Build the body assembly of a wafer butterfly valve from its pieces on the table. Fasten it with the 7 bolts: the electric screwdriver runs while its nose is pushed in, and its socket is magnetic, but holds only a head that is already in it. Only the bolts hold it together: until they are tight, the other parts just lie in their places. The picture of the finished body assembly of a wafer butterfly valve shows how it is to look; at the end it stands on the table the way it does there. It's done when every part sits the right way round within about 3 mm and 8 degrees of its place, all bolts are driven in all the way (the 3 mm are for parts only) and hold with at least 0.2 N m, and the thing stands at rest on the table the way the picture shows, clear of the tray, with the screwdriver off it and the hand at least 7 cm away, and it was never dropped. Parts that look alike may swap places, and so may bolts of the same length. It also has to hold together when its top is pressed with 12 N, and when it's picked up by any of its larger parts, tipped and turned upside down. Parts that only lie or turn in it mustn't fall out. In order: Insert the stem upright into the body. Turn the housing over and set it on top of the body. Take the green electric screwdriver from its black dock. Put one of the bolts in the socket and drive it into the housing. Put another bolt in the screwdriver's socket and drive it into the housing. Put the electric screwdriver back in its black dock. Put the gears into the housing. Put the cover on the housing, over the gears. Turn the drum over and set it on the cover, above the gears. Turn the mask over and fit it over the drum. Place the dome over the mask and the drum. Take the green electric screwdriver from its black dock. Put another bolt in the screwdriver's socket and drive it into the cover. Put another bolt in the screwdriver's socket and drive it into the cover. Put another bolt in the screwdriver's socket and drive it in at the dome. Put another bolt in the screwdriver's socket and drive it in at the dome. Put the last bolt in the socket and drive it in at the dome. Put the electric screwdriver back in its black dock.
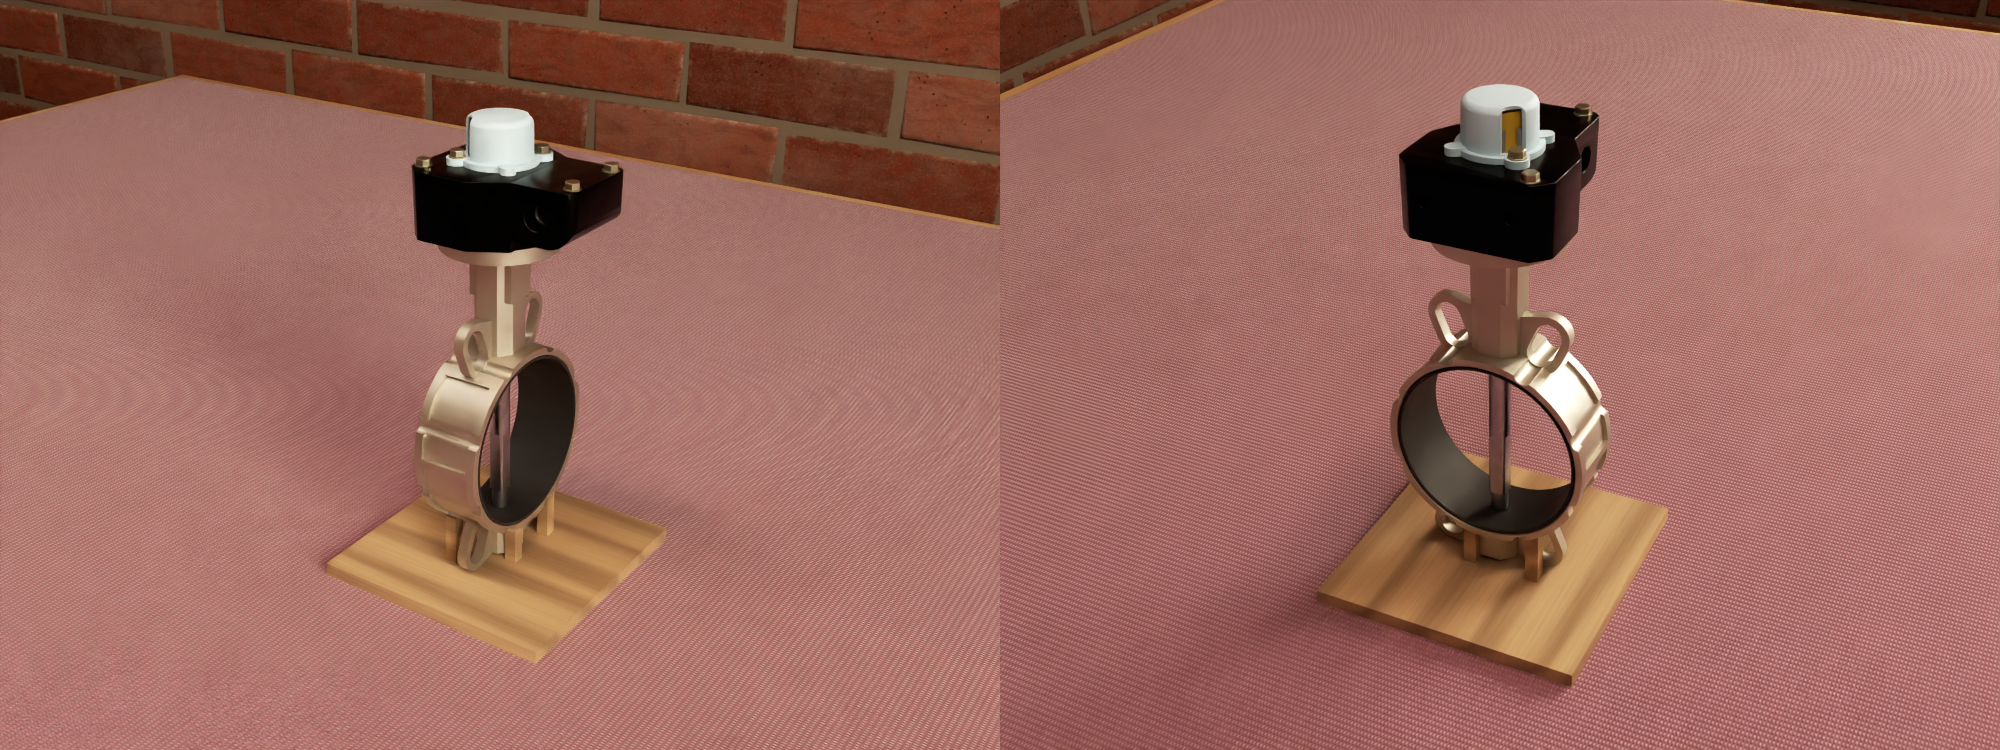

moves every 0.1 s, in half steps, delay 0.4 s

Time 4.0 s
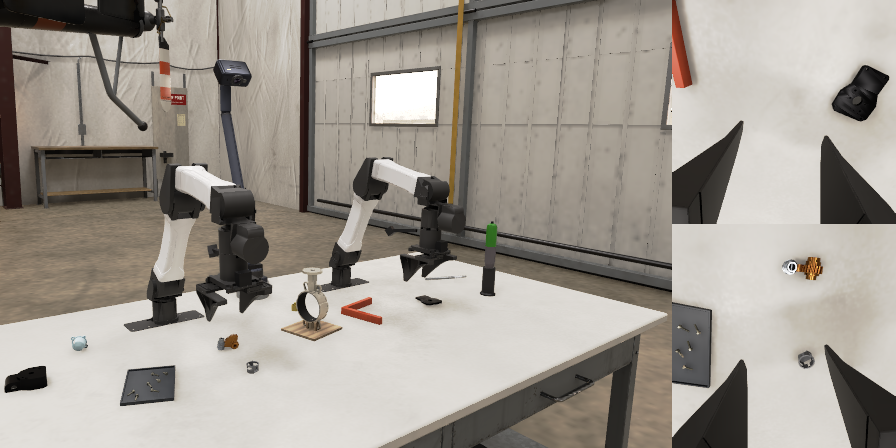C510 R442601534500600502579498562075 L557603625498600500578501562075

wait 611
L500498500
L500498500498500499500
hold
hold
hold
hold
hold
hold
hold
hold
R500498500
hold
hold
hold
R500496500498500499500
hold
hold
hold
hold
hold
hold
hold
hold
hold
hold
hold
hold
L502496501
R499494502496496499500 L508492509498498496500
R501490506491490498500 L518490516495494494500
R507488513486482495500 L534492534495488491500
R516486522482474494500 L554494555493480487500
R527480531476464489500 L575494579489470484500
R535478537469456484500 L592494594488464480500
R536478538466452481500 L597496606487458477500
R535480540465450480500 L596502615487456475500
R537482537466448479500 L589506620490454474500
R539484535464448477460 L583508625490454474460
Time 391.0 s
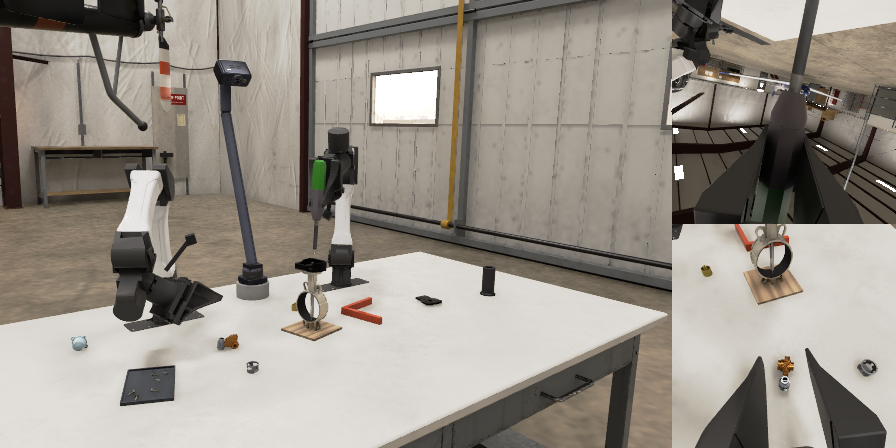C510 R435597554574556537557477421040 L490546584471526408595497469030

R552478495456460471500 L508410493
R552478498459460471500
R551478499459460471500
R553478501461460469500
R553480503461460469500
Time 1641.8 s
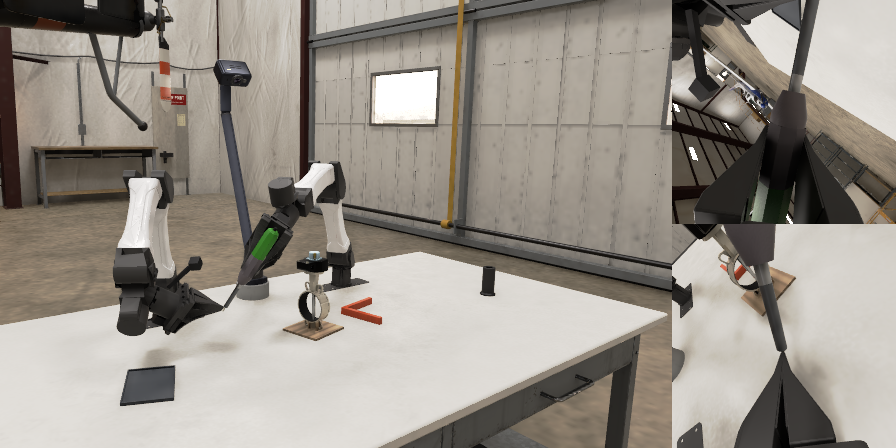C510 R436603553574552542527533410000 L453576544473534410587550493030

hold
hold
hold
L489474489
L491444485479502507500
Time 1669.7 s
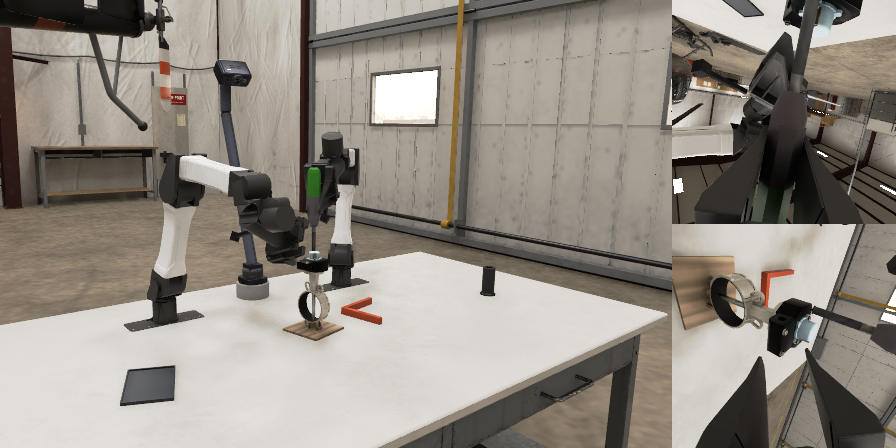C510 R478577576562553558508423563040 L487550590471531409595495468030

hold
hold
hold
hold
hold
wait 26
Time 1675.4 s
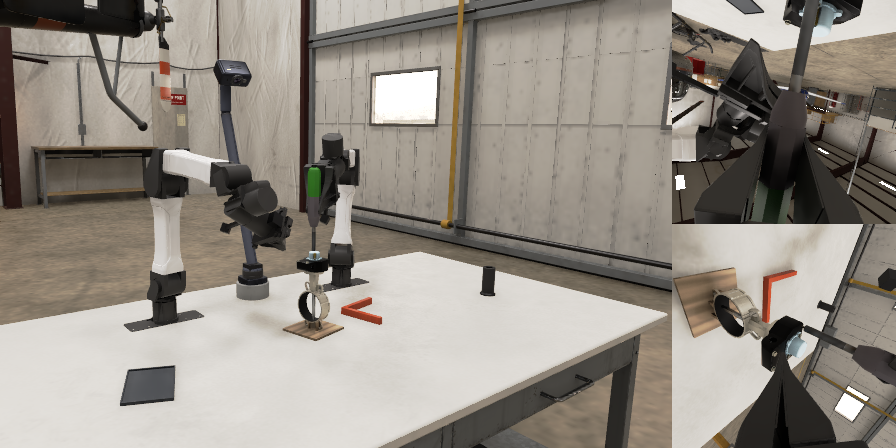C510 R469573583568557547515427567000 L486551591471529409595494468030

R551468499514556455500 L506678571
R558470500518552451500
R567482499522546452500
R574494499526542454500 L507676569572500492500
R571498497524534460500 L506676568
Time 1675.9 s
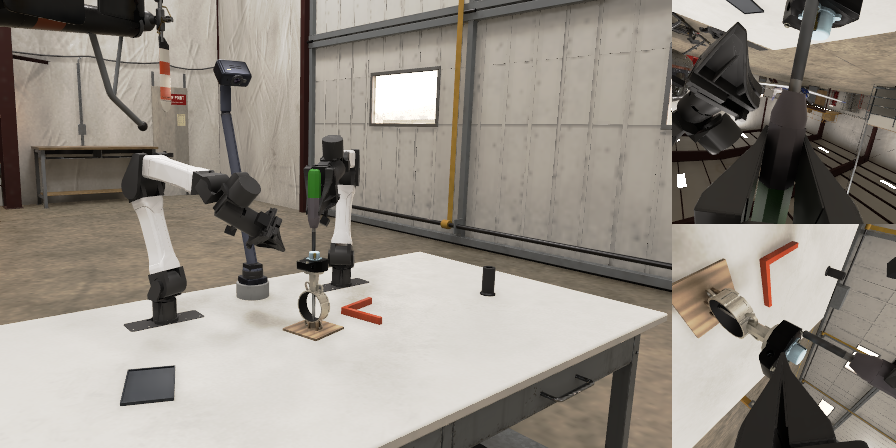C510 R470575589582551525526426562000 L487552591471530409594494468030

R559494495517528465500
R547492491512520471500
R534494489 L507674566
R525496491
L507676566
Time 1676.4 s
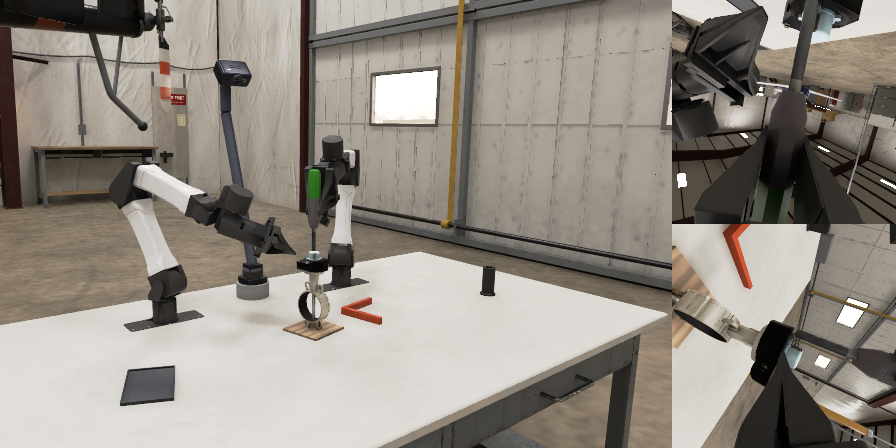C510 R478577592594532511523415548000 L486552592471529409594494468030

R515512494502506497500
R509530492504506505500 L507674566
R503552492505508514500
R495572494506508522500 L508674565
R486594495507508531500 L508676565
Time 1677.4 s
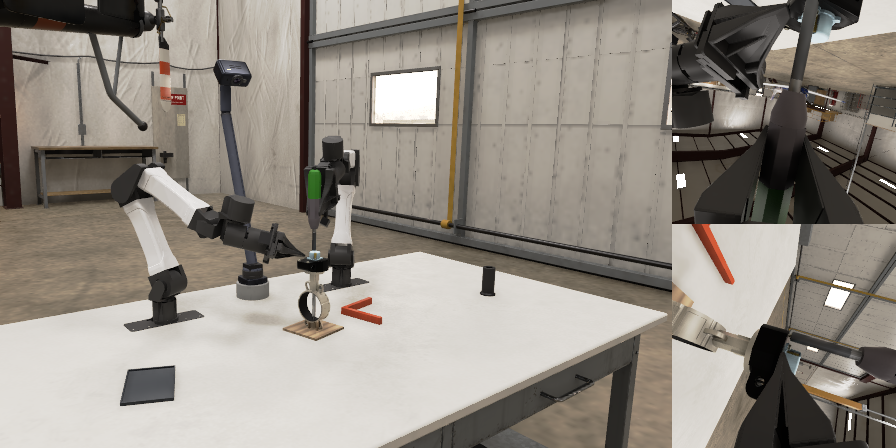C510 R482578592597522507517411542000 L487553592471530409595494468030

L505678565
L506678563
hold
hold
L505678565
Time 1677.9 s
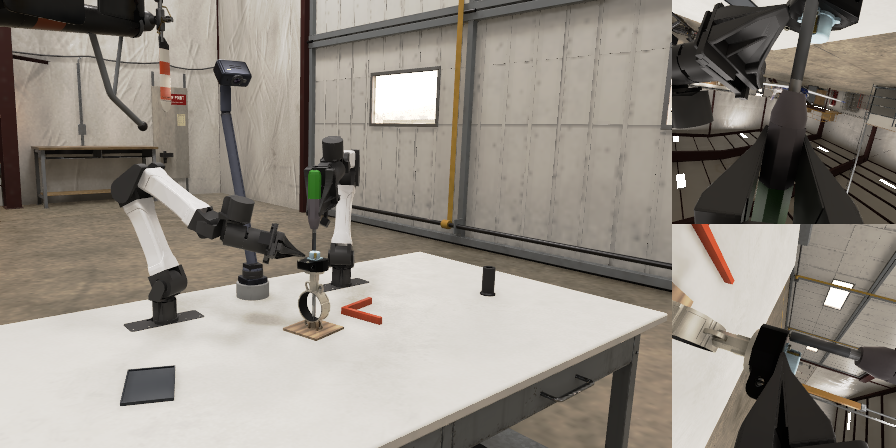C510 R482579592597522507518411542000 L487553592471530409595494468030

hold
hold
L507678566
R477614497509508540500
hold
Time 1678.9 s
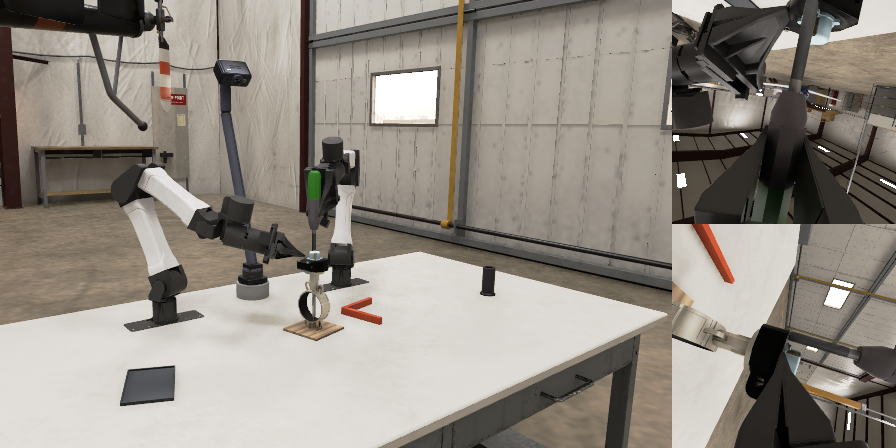C510 R482579592597522506518411542000 L487553592471530409595494468030

hold
L504676566
hold
hold
hold
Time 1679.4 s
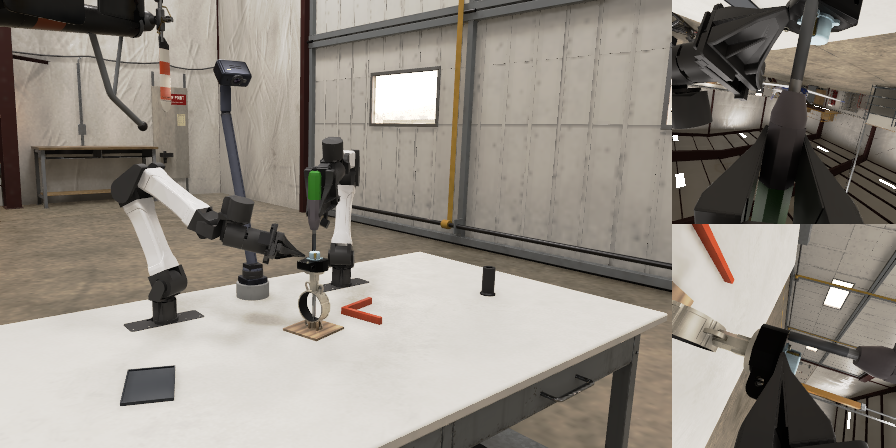C510 R482579592597522506518411542000 L487553591471530409595495468030

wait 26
L506654558565502492500
L504616541552502495500
L502584530539502495500
L498560522531502496500
L496540515522504497500
L494522508512504497500
L496500502504504498500
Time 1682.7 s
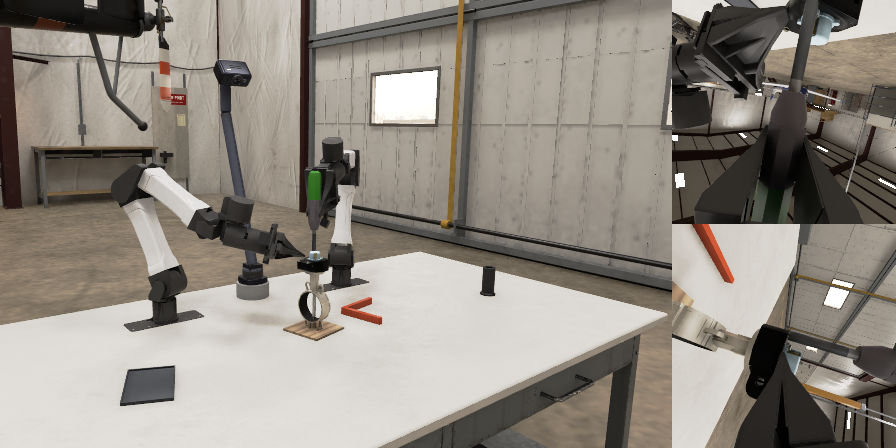C510 R482579592597522506518411542000 L487553591471529409595494468030

L497478498496504499500
L496456492487504500500
L493432487477504500500
L493406489468504503500
L496380499461504505500
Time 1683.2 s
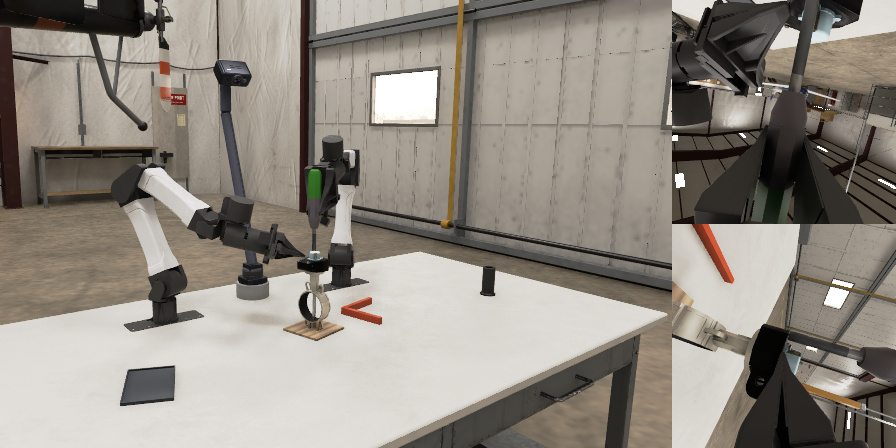C510 R482579592597522506518411542000 L487551591471528408595494469030

L496360505455502506500
L498346506449502506500
L497336508447502507500
L497326508444502507500
L497316508438504508500
L495306509435504508500
L495306509435504508500
L494324508
L494352508449504506500
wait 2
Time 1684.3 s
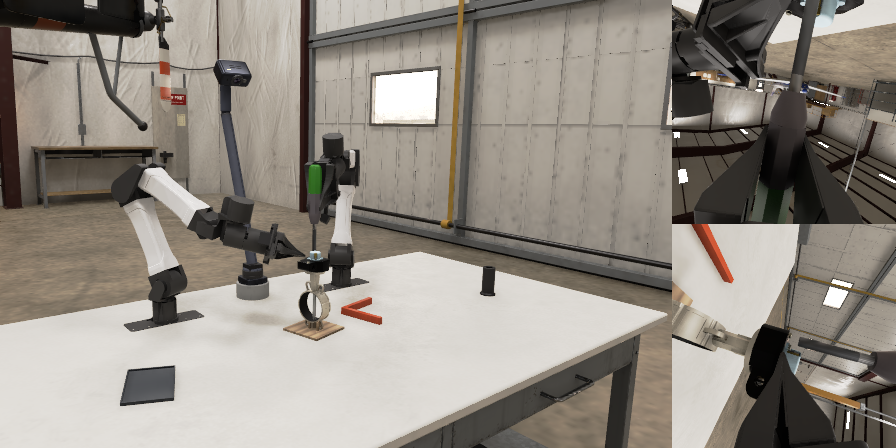C510 R483579592597522506517411542000 L487546591472523407595493469030

hold
hold
hold
hold
hold
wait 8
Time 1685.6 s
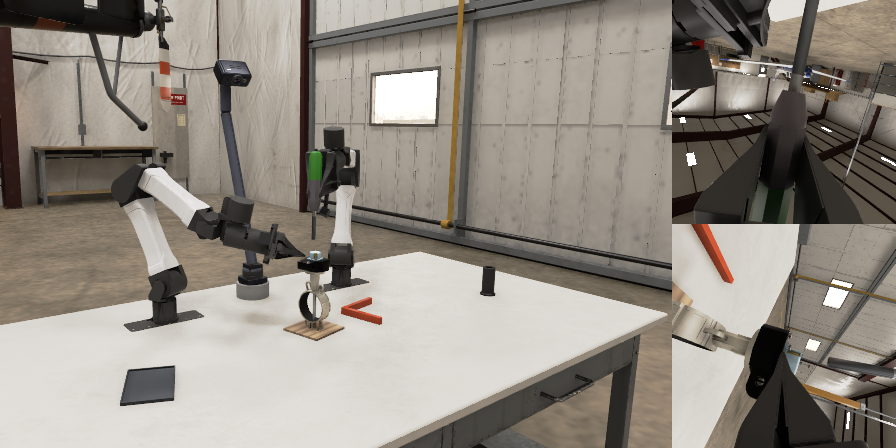C510 R483579592597522506517411542000 L487539591471515405595491470030

hold
hold
hold
hold
hold
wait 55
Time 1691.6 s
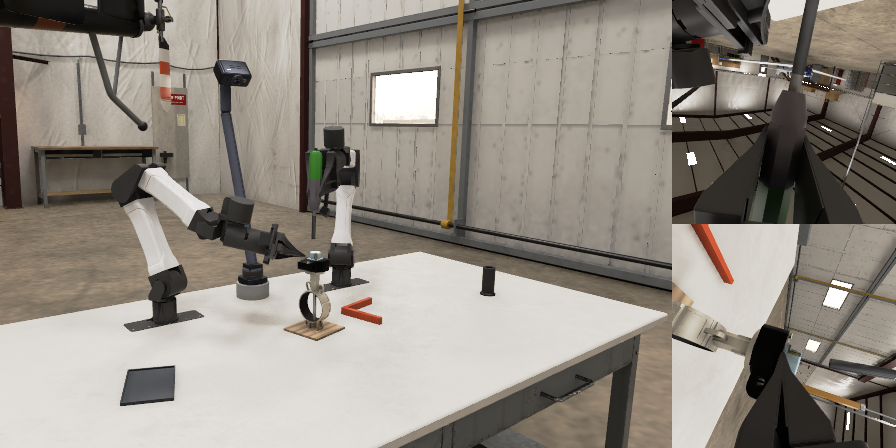C510 R483579592597521507517411542000 L487539591471515405595491470030

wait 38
R479594494507508536500 L499404504466502504500
R488550496502506520500 L504420498474498505500
R494510495500504510500 L519428492478494503500
R491482495498500503500 L538424484479486504500
R486464489497502500500 L566422478481478505500
R476452476493508502500 L603422471481466505500
R464444462486516505500 L633424469479458504500
R453454446479522511500 L656428472478452503500
R442480435476528522500 L670428477476448502500
R435514424473532535500 L673424485474448500500
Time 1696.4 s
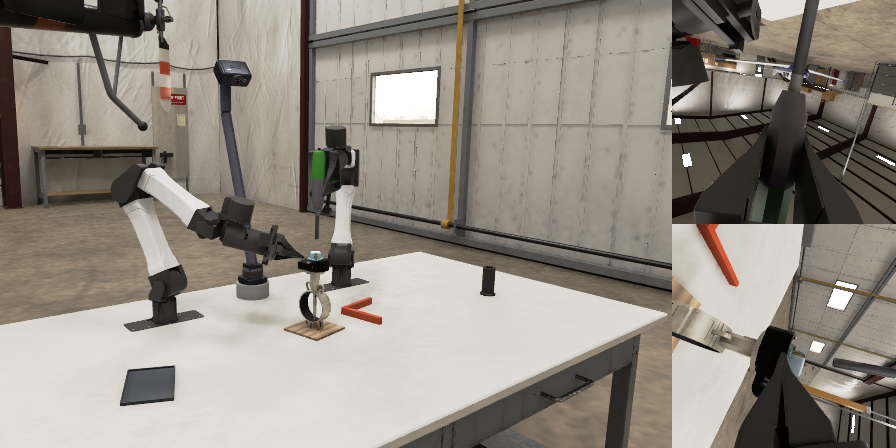C510 R482579592597524507519411541000 L491539590476516404596492474030

R426538419473534545540 L675418494473448499500
R415546421471534551540 L670412503470450497500
R403544422471532554540 L667408510471450495500
R394538425470530555540 L665412519469450494500
R391536428470528558533 L666416528471452492500
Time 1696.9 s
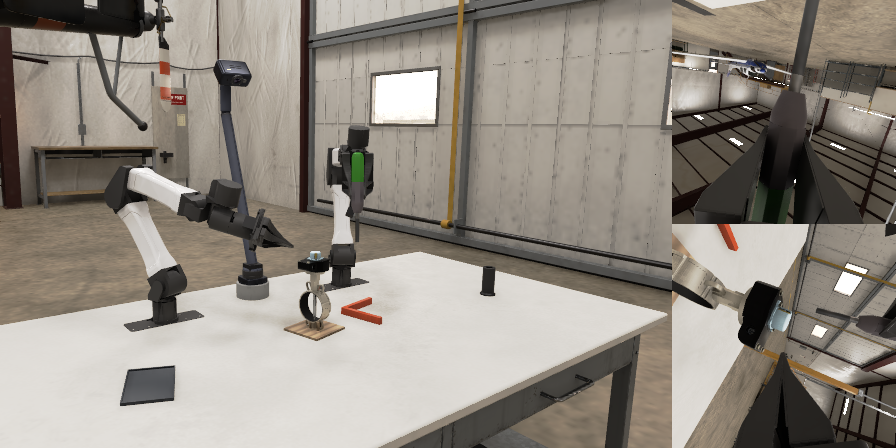C510 R475571583596527492528416548000 L518540587503519402600492501030

R392540431472526562500 L669422537472450491500
R395540436475522564500 L670430546475450490500
R398536436477520566500 L666442551477452490500
R399528437478518567500 L660450558479452491500
R397522440480516568500 L655452565479452488500
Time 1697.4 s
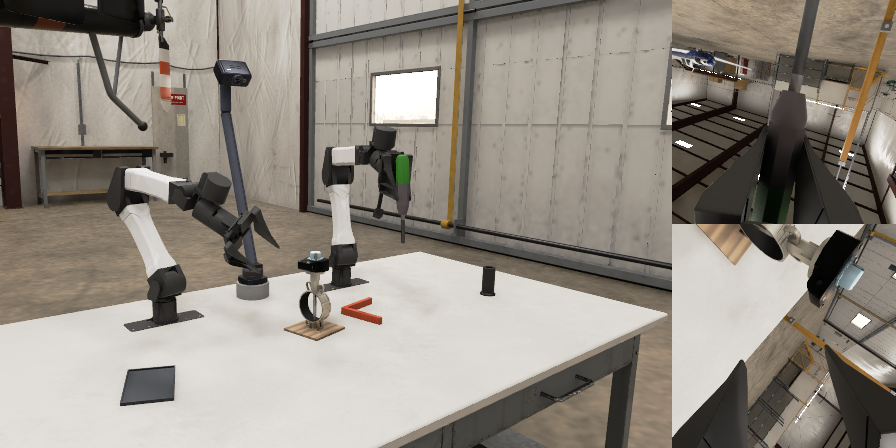C510 R461576570583547470556434550075 L547541591531520407595493530030

R392514447482514569500 L650454574478452486500
R388508451484514569500 L647458584479452484500
R389506457486512567500 L644464592479452484500
R395504466489508563500 L642472598482454484500
R406504475493506555500 L635484603484454485500
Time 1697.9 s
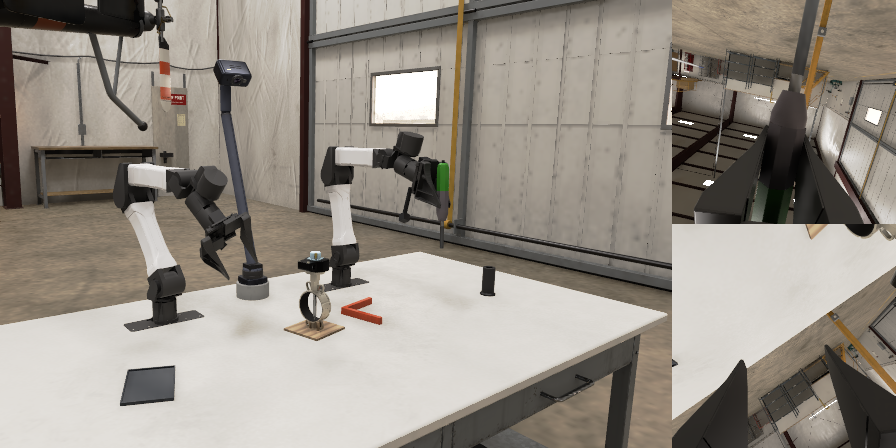C510 R447581559560566455579462549075 L574547603555525420583493555030

R424502484494504544500 L629490608485454486500
R445498490495502532500 L622490617487454485500
L615490625485454483500
L608484632486454482500
R484494495 L602480640488454480500
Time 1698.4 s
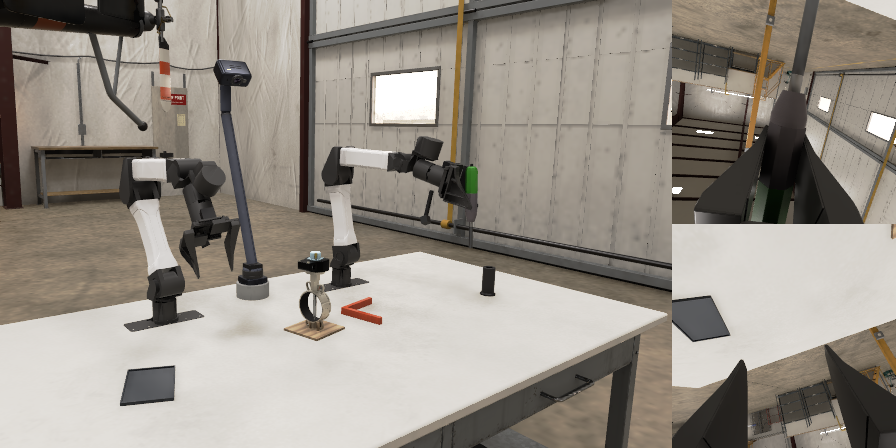C510 R432581553535578447589491545075 L597550621574525438565493575030

L594478639489454479500
L589480640489454479500
L581484634492456478500
L569488627492460478500
L556492610492466478500
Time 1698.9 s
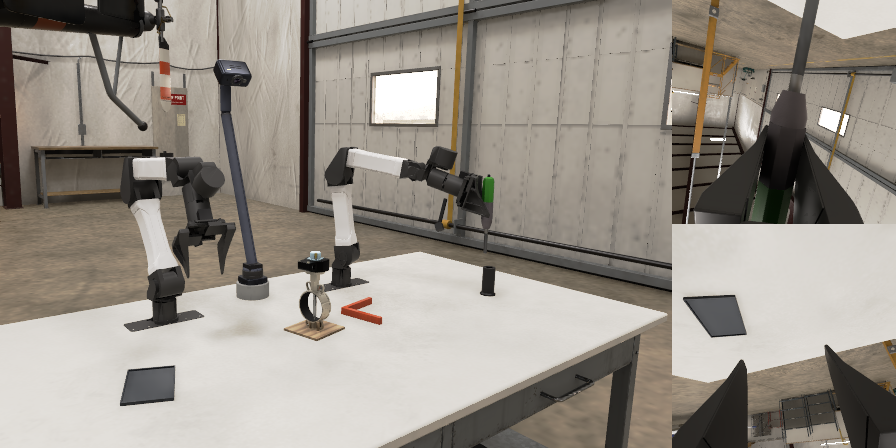C510 R428582552527580447589500545075 L614559645587528460543493590030

L543496584492474478500
L534490554493482477500
L529480528
L527466511
hold
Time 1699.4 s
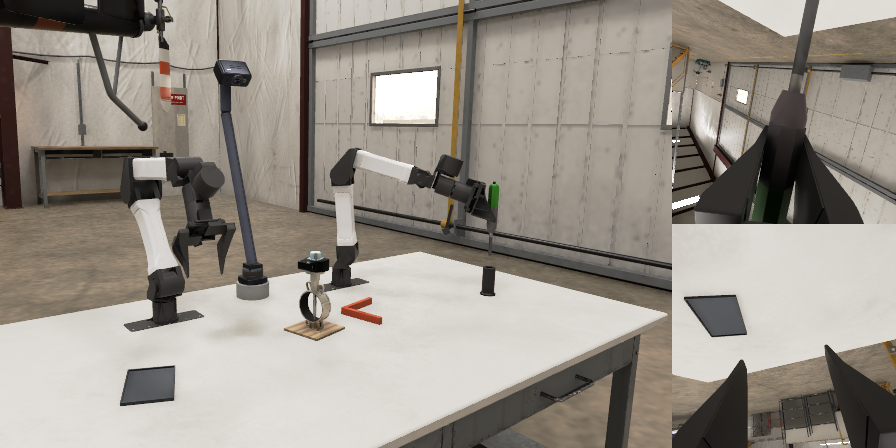C510 R427582552527580447589500545075 L623566669594529482521493597030

hold
hold
hold
hold
hold
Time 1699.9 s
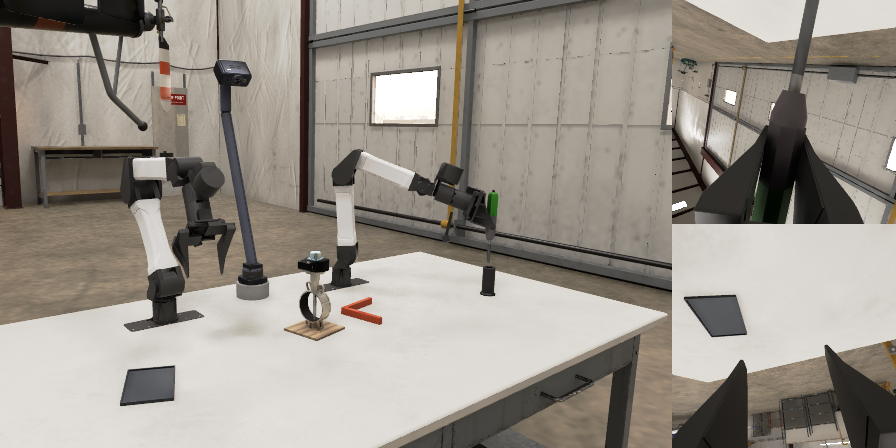C510 R427582552527580447589500545075 L624572673594530486517493598030

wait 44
L520448500
L521450499496498476500
L521458496498500476500
L521474493501502476500
L520494490
L522518492500502477500
L522536494
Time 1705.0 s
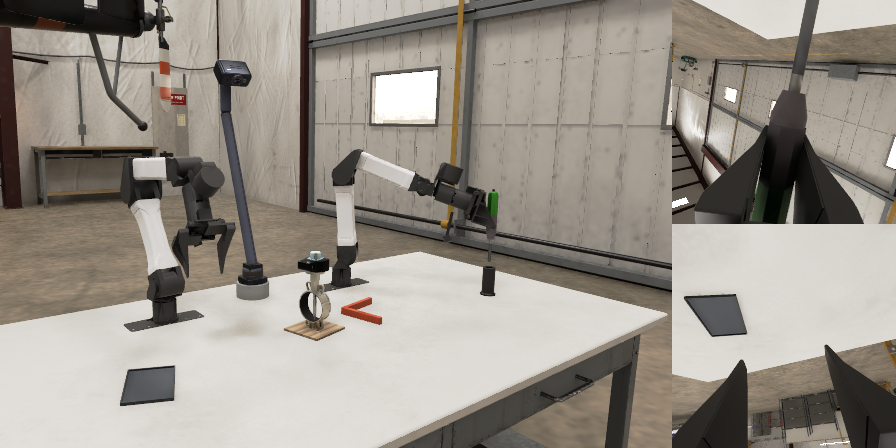C510 R427582552527580446589500545075 L625571673595529486517493598030

L524544496
L525538497498502476500
L527518498
L527498498
L528484496
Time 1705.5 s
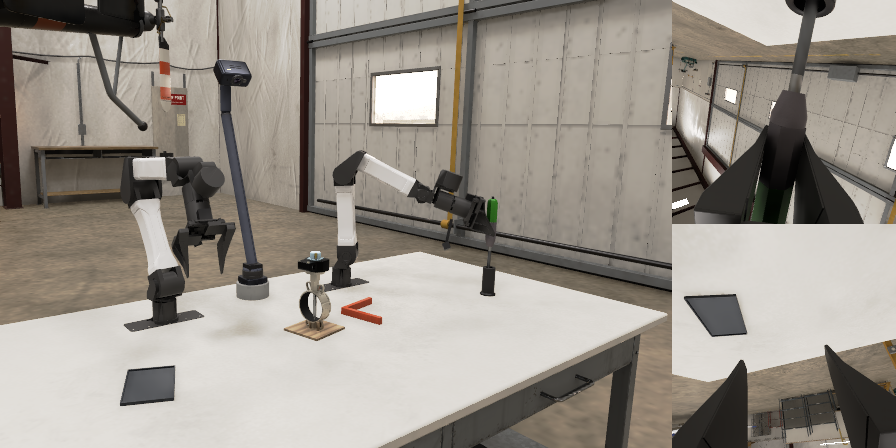C510 R427582552527580446589500545075 L624579673594530486517492598030

L526476495
L522480494497504478500
L514494495499504484500
L507498498500502490500
L503504500502502494500
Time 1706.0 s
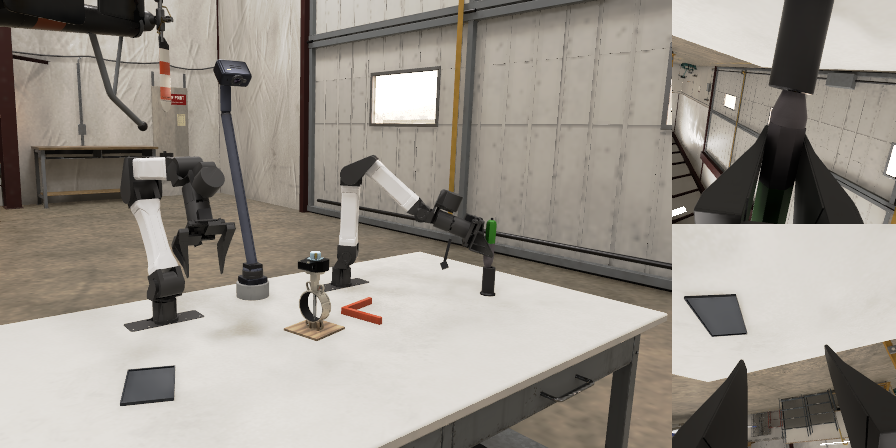C510 R427582552527580446589500545075 L624594674594531486517492598030

L499512502503502500500
L496520502503502502500
L495522504
hold
hold
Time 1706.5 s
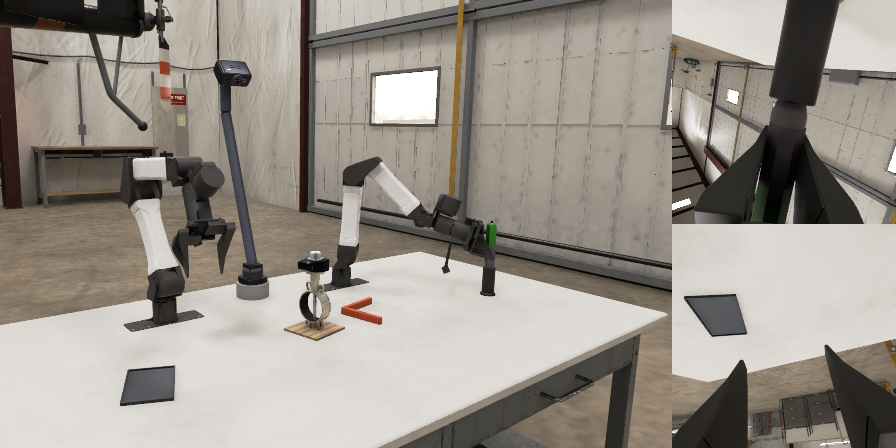C510 R427582552527580446589500545075 L625596673595529485518493598030

hold
hold
hold
hold
hold
hold
hold
hold
hold
hold
hold
hold
hold
hold
hold
L496520502
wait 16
L497512500503500502530
L500502497500500500500
L501496496498500499500
L501494498
hold
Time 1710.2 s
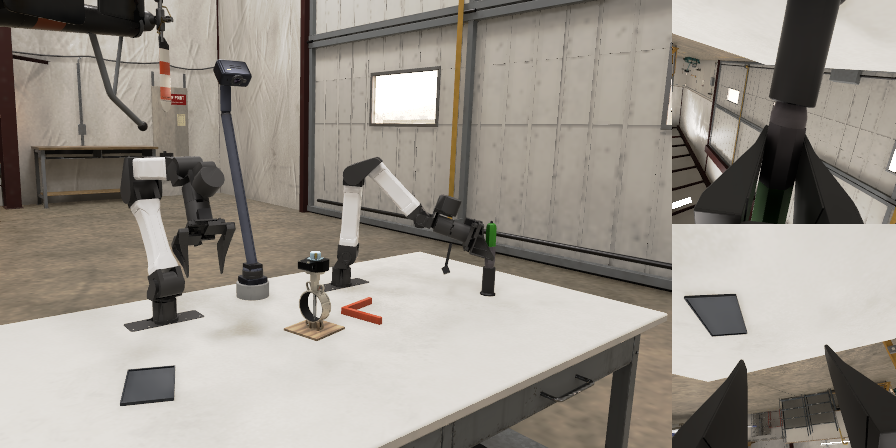C510 R427582552527580446589500545075 L625596673595528485518493598030

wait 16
L497496500
L485494503500500500500
L465490506499500502500
L436484514500500503500
L408478517499500504500
L393472521
L394474519
L410490518
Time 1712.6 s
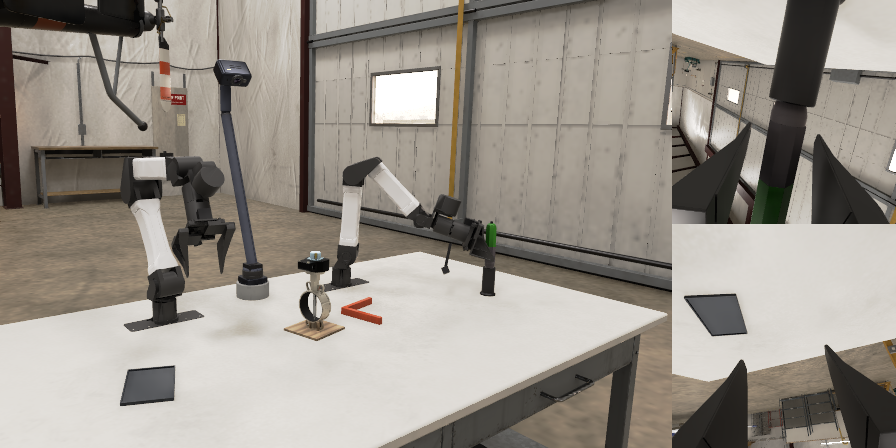C510 R427582552527580446589500545075 L624596673595528485518493598060

L429508516
L453522512
L468530508
L479528504501500511500
hold
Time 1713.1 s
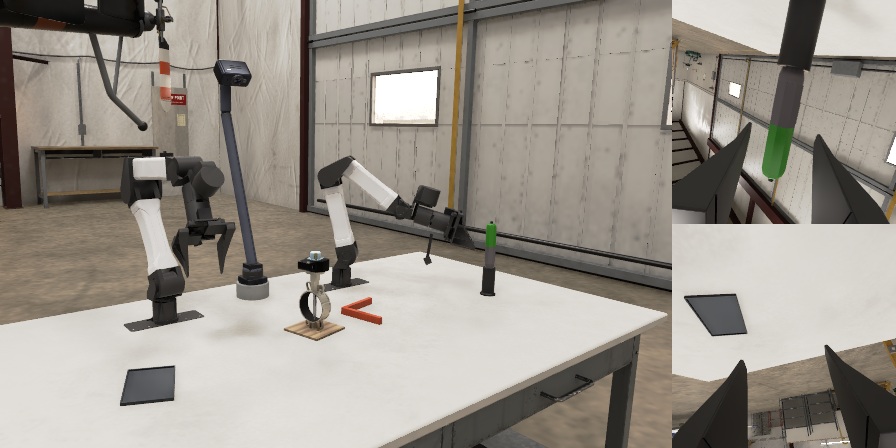C510 R427582552527580446589500545075 L609587676596525484518493598060

hold
hold
L488512503
hold
hold
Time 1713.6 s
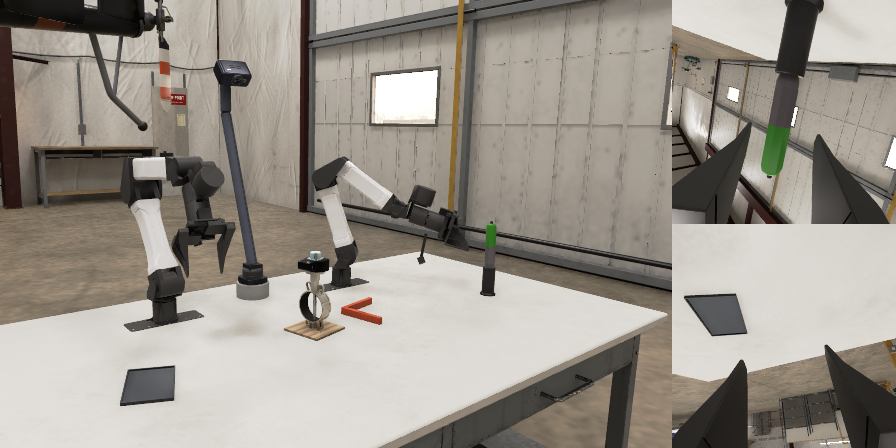C510 R427582552527580446589500545075 L605589676595528485518493598060

hold
hold
hold
hold
hold
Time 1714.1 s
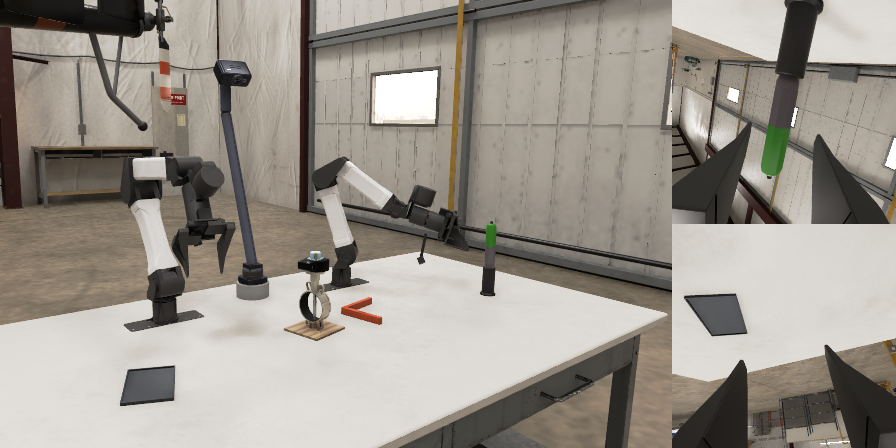C510 R427582552527580446589500545075 L605590677595528485518493598060

hold
hold
hold
hold
hold
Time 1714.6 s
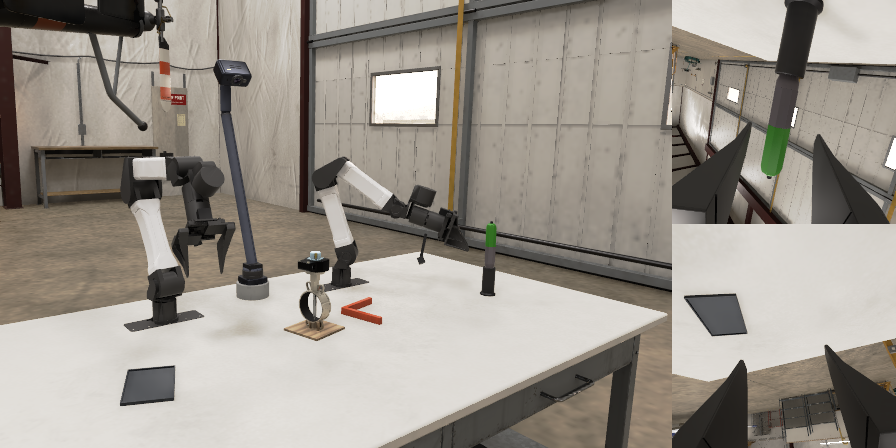C510 R427582552527580446589500545075 L605590677595528485518493598060

done
